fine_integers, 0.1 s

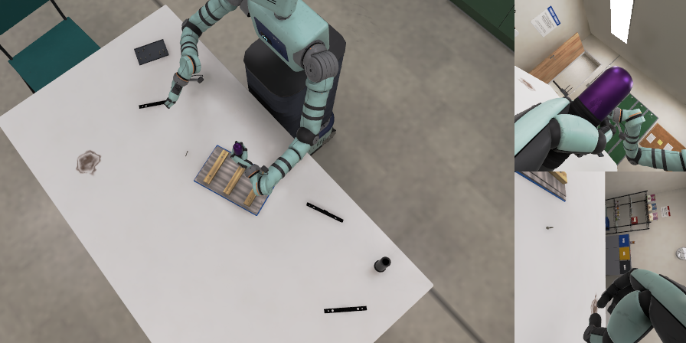R 558 -156 153, 41 -41 -81, 81 58 11, 4, tips 15 28 91, 15 51 92, 5 37 62. L 455 199 196, -66 -74 17, -76 64 -15, 0, tips 31 -52 87, 16 -28 63, 5 -27 62. Base. Camera 833 875 1909, -19 -29 -94, -76 65 -5
55835,-15636,15257,11960,22371,-2372,377,1450,2774,9100,1512,5111,9173,488,3711,6211,45520,19945,19552,4959,-13674,8192,0,3069,-5193,8695,1624,-2778,6253,466,-2678,6157,0,0,0

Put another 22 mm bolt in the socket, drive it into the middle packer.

55829,-15636,15274,11960,22372,-2370,365,1460,2827,9052,1504,5123,9171,479,3709,6219,45535,19956,19490,4949,-13677,8190,0,2846,-6257,8032,1803,-3780,4156,400,-3778,4759,-1,-20,0
